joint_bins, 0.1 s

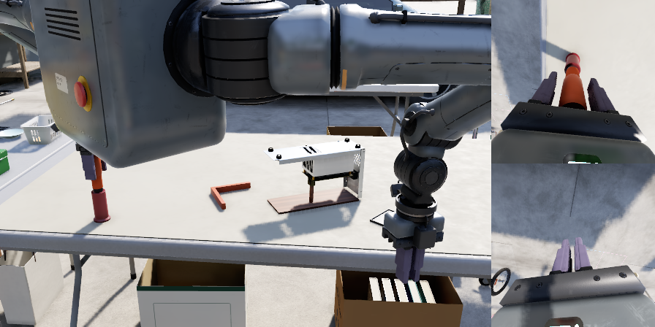R joints 93 45 -125 112 -58 -10 -94, 400 -250 122, 0 0 -100, 92 -39 0, 12. L joints 68 121 -108 121 -52 -8 40, 120 568 150, 0 0 -100, 71 70 0, 60. Torso joints 483. Base. Camera -303 -687 642, 56 75 -36, 80 -61 -2

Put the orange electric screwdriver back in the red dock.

128 128 128 128 128 128 128 32 127 131 132 131 125 129 129 162 128 128 128 128
